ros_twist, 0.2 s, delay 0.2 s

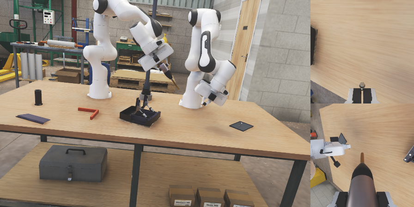R 449 96 338, 3 66 -75, -1 -75 -66, 37. L 434 374 141, -1 -42 -91, -8 91 -42, 2. Camera 1781 46 527, -95 2 -30, -1 99 10

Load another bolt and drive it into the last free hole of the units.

right_twist: {linear: {x: 0.000, y: 0.000, z: 0.000}, angular: {x: 0.00, y: 0.00, z: 0.00}}
right_gripper: {position: 0.027}
left_twist: {linear: {x: 0.014, y: -0.104, z: 0.038}, angular: {x: -0.20, y: 0.57, z: 0.96}}
left_gripper: {position: 0.004}
